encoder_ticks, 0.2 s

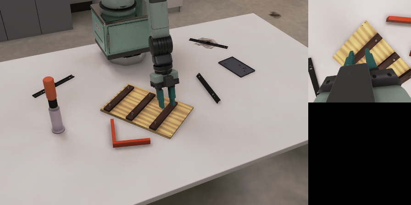R joints 0 50 1 115 10 -4 -11, 496 -26 73, 33 0 -95, 1 -100 0, 34. Camera 1382 -508 884, -70 34 -63, 42 91 2
2050,2615,2058,3359,2166,2002,1926,34

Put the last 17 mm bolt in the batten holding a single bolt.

1984,2595,2055,3365,2155,2057,1915,34
